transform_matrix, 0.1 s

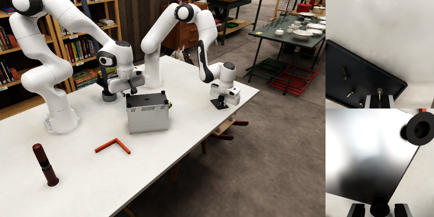R 318 -67 208, 0 0 -100, -26 -96 0, 38. L 625 469 26, 0 7 -100, 100 5 0, 2. Camera 1175 -675 847, -57 58 -58, 72 70 0
right matrix: 0.965 -0.262 -0.002 0.318 -0.262 -0.965 0.003 -0.067 -0.002 -0.002 -1.000 0.208; gripper: 0.038
left matrix: -0.054 0.999 -0.004 0.625 0.996 0.054 0.069 0.469 0.069 -0.001 -0.998 0.026; gripper: 0.002

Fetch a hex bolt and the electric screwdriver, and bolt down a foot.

right matrix: 0.973 -0.233 -0.002 0.326 -0.233 -0.973 0.003 -0.069 -0.002 -0.002 -1.000 0.222
left matrix: -0.220 0.974 -0.043 0.622 0.963 0.224 0.147 0.458 0.153 -0.009 -0.988 0.050; gripper: 0.005
